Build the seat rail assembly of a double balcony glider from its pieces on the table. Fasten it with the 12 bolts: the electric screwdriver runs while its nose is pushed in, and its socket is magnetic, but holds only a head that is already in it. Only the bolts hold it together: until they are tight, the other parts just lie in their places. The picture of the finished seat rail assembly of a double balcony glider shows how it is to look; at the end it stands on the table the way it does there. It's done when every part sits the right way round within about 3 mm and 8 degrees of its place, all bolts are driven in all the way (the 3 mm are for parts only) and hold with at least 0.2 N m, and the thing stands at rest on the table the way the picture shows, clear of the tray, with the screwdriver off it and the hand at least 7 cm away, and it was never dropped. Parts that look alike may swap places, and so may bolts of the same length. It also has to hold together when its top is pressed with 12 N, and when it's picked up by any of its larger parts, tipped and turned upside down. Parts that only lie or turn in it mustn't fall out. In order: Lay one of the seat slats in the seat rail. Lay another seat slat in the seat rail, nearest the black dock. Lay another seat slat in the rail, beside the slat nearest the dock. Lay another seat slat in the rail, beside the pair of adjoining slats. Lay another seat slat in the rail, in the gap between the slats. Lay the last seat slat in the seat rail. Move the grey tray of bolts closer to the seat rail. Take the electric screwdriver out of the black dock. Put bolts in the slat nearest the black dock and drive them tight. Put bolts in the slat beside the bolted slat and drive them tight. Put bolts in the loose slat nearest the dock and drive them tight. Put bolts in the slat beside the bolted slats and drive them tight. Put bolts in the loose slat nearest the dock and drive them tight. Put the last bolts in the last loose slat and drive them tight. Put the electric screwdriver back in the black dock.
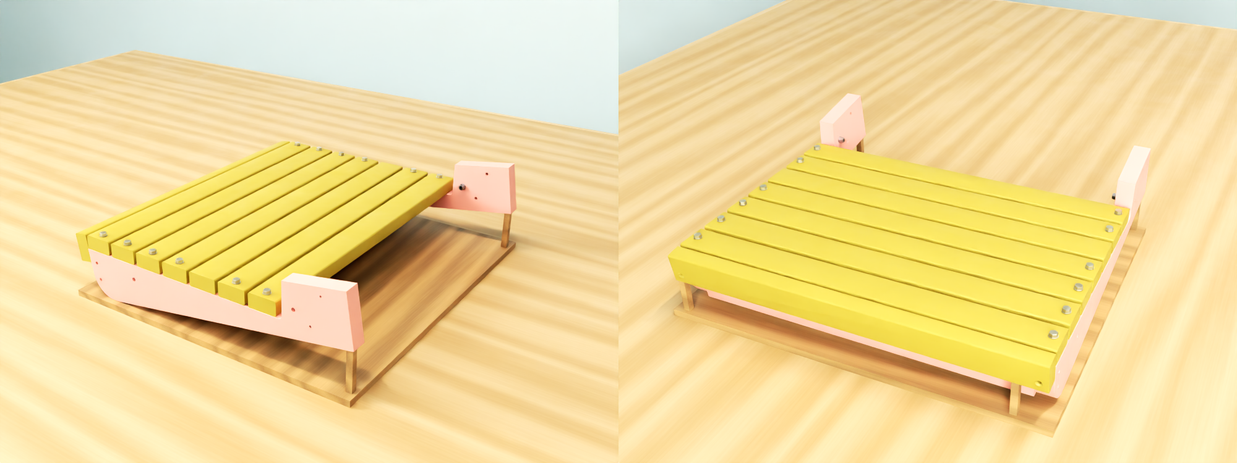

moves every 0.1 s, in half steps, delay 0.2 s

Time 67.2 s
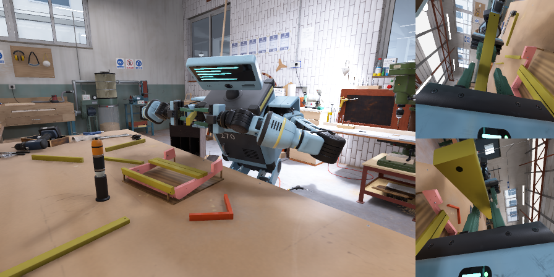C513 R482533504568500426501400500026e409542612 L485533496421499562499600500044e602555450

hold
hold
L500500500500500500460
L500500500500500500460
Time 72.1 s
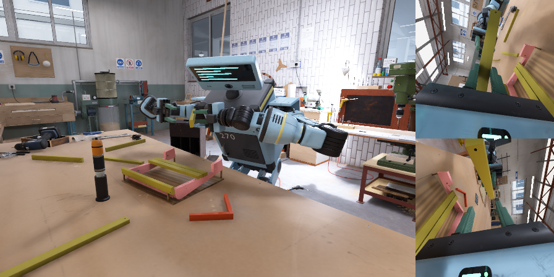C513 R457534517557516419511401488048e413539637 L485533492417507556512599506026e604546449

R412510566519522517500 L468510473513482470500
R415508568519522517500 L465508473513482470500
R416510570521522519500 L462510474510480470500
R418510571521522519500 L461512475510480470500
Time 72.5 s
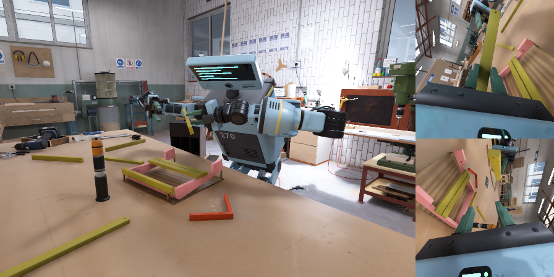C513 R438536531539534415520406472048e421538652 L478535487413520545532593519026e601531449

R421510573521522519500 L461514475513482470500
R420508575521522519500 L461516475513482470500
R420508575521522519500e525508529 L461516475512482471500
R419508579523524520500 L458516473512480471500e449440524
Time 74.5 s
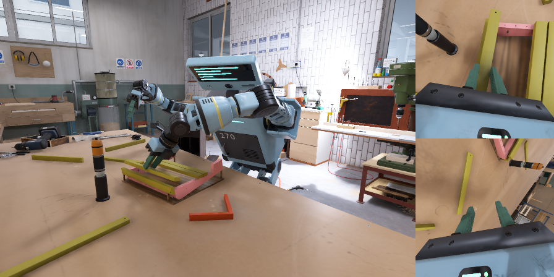C513 R393541574485571431527436428048e435540669 L442580465442579522563526573026e547517465

Re500500500
hold
hold
L500496500
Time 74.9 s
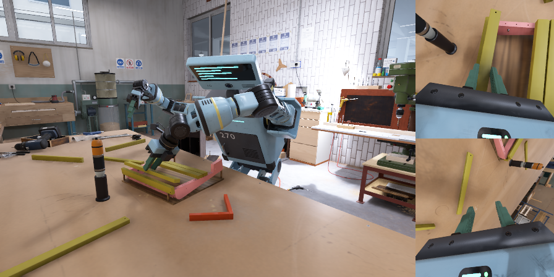C513 R393541574485571431527436428048e435540669 L442580465443579522563526573026e547517465

hold
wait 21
L500502503
L499504504
L499506504
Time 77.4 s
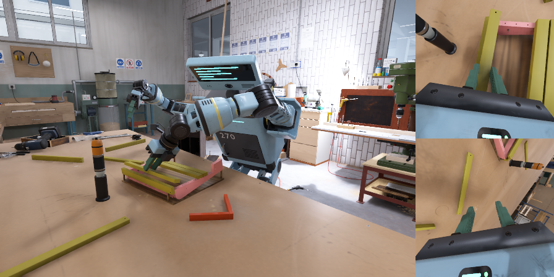C513 R393541574485571431527436428048e435540669 L442580465442579522563526573026e547516465

L499508502
L500508500
L500506500
L503508500
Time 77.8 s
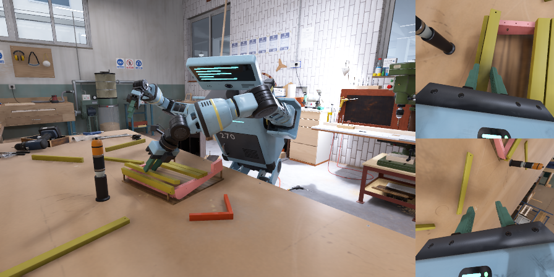C513 R393541574485571431527436428048e435540669 L442582466442579522563526573026e547517465

L503508500
L503508500
L500506500
L498504499
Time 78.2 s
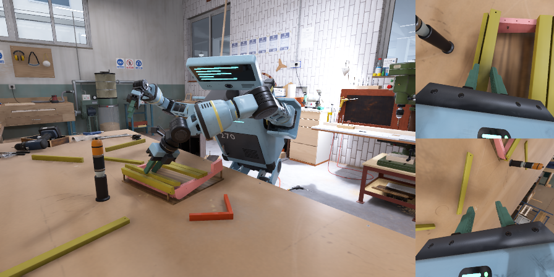C513 R393541574485571431527436428048e435540669 L442584466442579522563526573026e547518465

L498504499
L500504500
L500504503
hold
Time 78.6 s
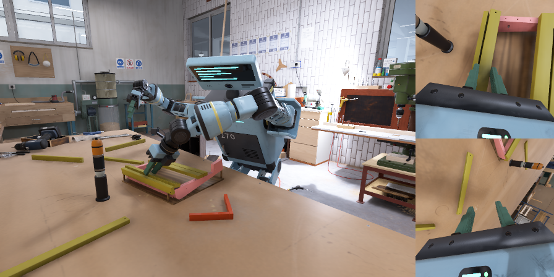C513 R393541574485571431527436428048e435540669 L442585466442579522563526573026e547519465

hold
L500500500
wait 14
L500500500500500500515
L500500500500498500507
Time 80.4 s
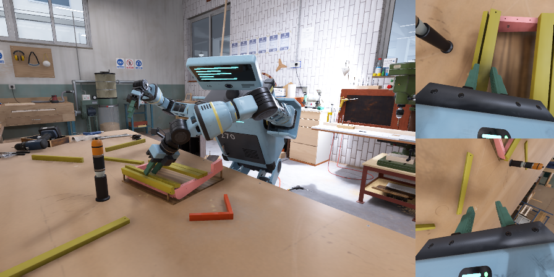C513 R393541574485571431527436428048e435540669 L442585466442579522563526573026e547519465

hold
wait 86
L500498500
R492506497504502501500 L500484500
R483512489509504504500 L503466500
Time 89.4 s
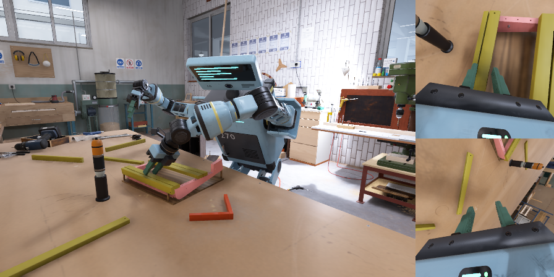C513 R393541574485571431527436428048e435540669 L442585466442579521562526574033e547518465

R473520479518506509500 L523450493
R462528471524510511496 L549440485
R456532466529512512500 L578446477
R453536466530514513500 L596458473e599478463
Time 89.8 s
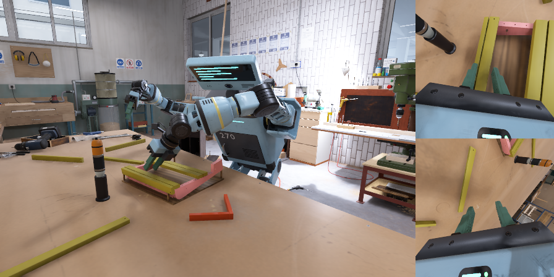C513 R388544571479576439527444421048e429538663 L446576465442579521562526574033e553512464

R450538467532514514500 L603476471e607500459
R449536468532512514500 L602490469
R448536470532512514500 L600494471e604516469
R448536473532514514500 L602498472
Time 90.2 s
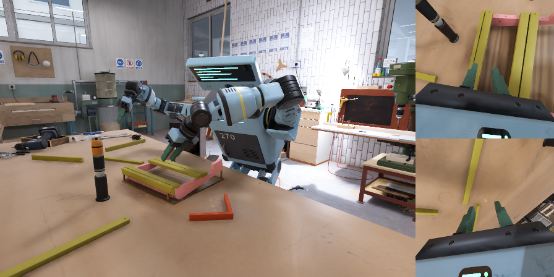C513 R378552564467585460523466409044e419538649 L466569459442579521562526574033e575509456

R449536468532514514500 L603500471e605532482
R448534465532514514500 L599504473
R447532467532512514500 L599506473e599542495
R449532468532512514500e480496417 L601504474
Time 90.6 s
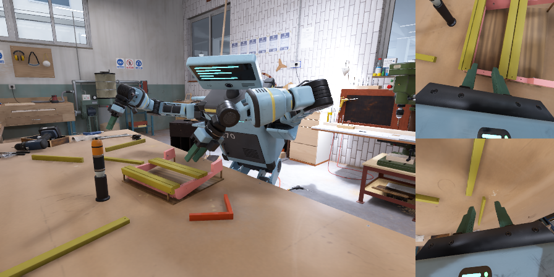C513 R366560557455588485516491402044e412539632 L488568453442579521562526574033e598515452

R450534469532514514500 L602508472
R449532468531514516500 L602506469
R446536469532512514500 L603508471
R445538470532512514500 L605510475
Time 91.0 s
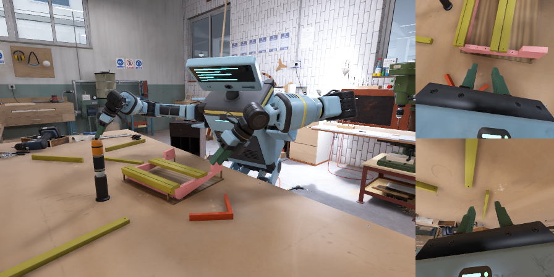C513 R355567550446584510506516401044e409539613 L510569447442579521562526574033e619523455

R443542472532512514500 L597510479
R444544475532512514500 L583508478
R447542480527510513500 L557506481
R451542485524508511500 L538504486
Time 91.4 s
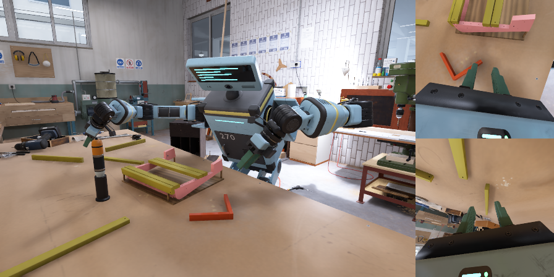C513 R343576543441573534494539408044e410541590 L532571442442579521562526574033e636530461

R461536495518506509500 L522502494
R472530504511504506500
R481520505505502504500
R492510501
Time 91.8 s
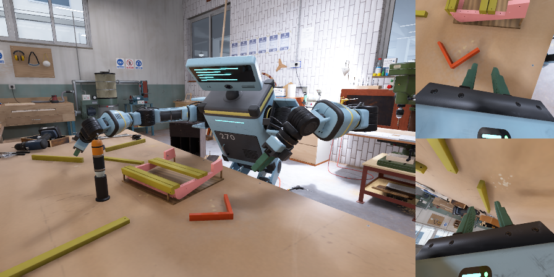C513 R334584541438561549485552416044e416546573 L540572439442579521562526574033e640532463

hold
hold
hold
hold
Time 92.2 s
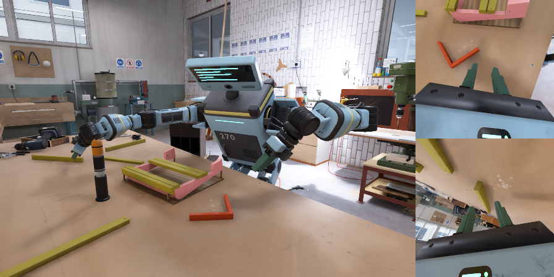C513 R333586541438560550484553417044e417547571 L540572439442579521562526574033e640532463

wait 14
R499500502
R491500511497500500500
R483502519492500501500
R477504523482500504500
R475504523474500505500
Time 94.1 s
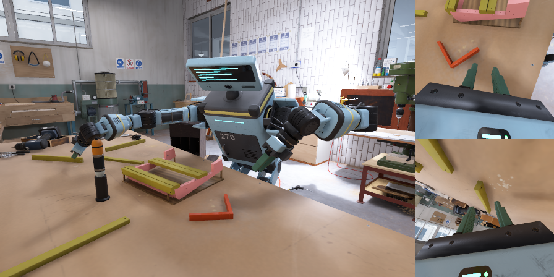C513 R331586543438561549484552416044e416546574 L539572439442579521562526574033e640532463

R475504523470500507500
R476504522468500506500
R477506520468500506500
R479506517470500507500
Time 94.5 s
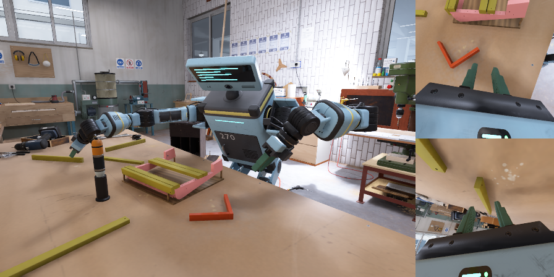C513 R326587548435567537482534408044e411546587 L539572439442579521562526574033e640532463

R483506512472500507500
R486504512476500505500
R488504509480500503500
R488506506485500503500
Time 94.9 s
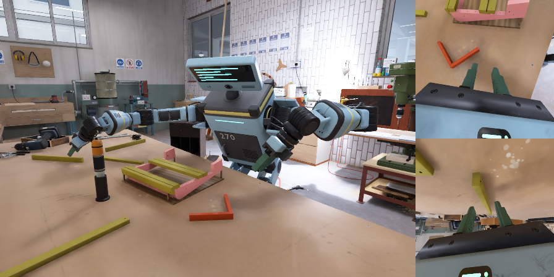C513 R322588551432570522481512403044e409547598 L539572439442579521562526574033e640532463

R491512506488500503500
R494518505492500501500
R496526505
R499530502
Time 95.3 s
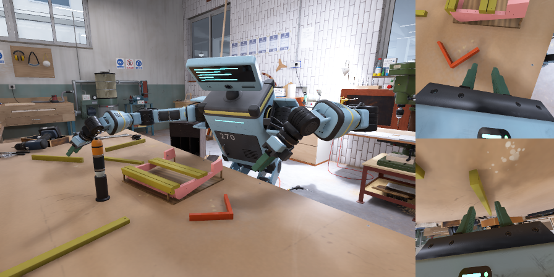C513 R320590553431571514480501402044e409548602 L539572439442579521562526574033e640532463

R500524500
R502516501
hold
R500502500
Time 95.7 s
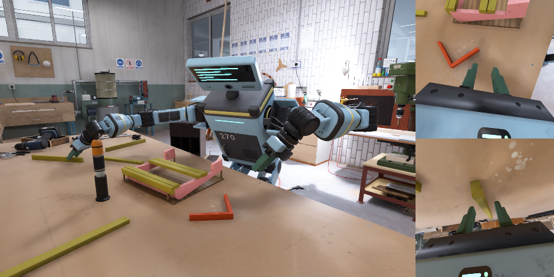C513 R319595553431571514480500402044e409550602 L539572439442579521562526574033e640532463

R500500500500500500460
R500500500500500500460
R500500500500500500460
hold
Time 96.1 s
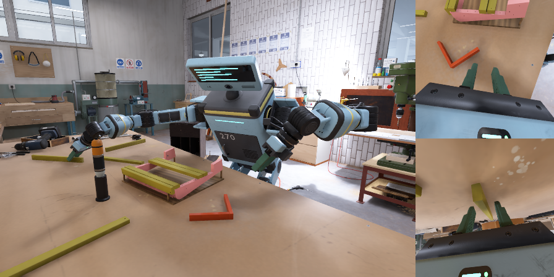C513 R319596553431571514480500402034e409550602 L539572439442579521562526574033e640532463

hold
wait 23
R500498500
R500484500
R501464498
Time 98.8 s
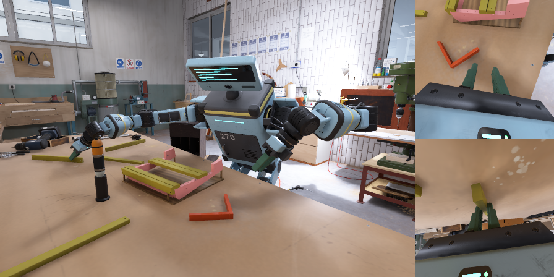C513 R319596553431571514481500402013e409550602 L539572439442579521562526574033e640532463

R508438499498498499500
R518420499497494498500
R529406495495492494500
R541404486493490490500
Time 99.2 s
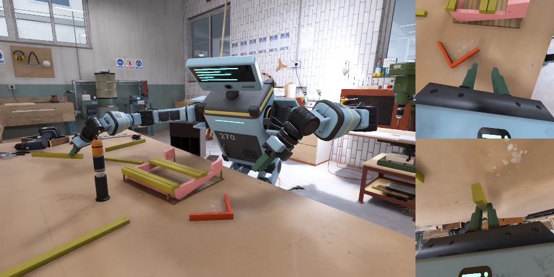C513 R321586553432572512482500402013e408546605 L539572439442579521562526574033e640532463

R553410477491486486500 L501500498
R565420471491482483500
R575428472489478479500
R580436471487476477500 L499500502500502500500
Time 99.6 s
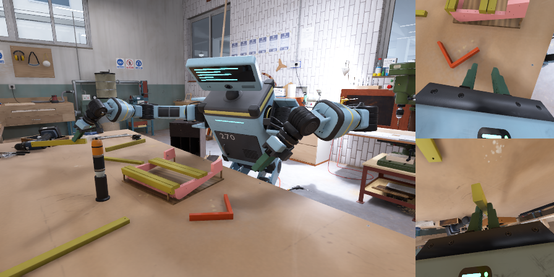C513 R331567549438578502491495401013e408538610 L540572439442579521562526574033e640532463

R584446469485476476500 L487494507502504501500
R587458469485476476500 L472486514502508501511
R587466469485476476500 L448478525503514502500
R590470468484476475500 L429472536505518504500
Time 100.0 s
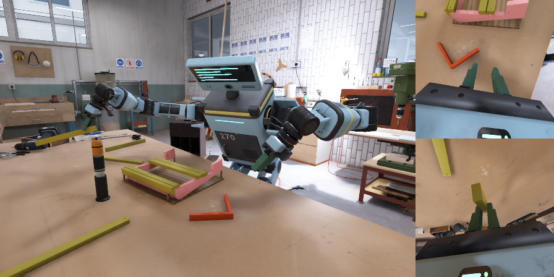C513 R348554543454587484507485401012e409535614 L538571440442578523564526573033e637531462

R592476469484476475500 L419468544506522505500e430470469
R593480471485476476500 L412464546506522505500
R593484471487476475500 L407466549506524505500
R592488472485476473500 L404468553508524506500
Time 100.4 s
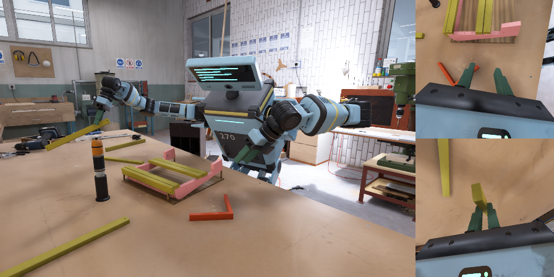C513 R368548537474591467521472406012e409535617 L522565448444576534573525564044e622525455

R593488473484476475500 L405468551507522508500e406480481
R596488473484476475500 L404466550507522508500
R596486470484476475500 L405464545505524506500
R593490468485476473500 L408470541506524505500
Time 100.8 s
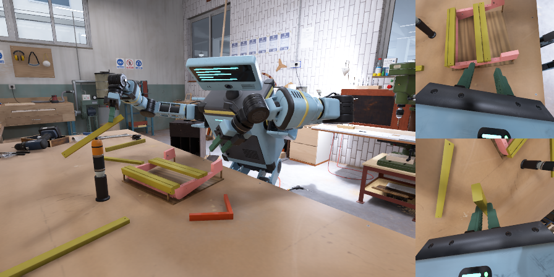C513 R388544531498589455531457415012e409536619 L501557459448571547582525551044e601521451

R592490469485476473500 L410472542508522506500e394494507
R595492472485476473500e500510497 L409474549508522506500
R595492475484476475500 L410472555506522505500
R594492476484476475500 L412470556505522506500
